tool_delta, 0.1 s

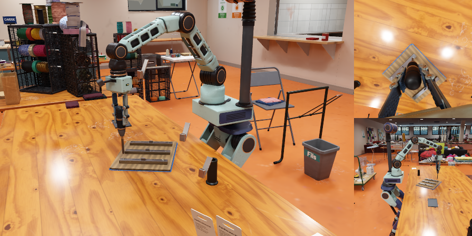R -242 408 1244, -1 100 0, -82 -1 58, 35. Base. Camera 620, -1 31 95, 100 2 0

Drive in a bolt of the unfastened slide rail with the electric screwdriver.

R499500503500500500490 B500500500
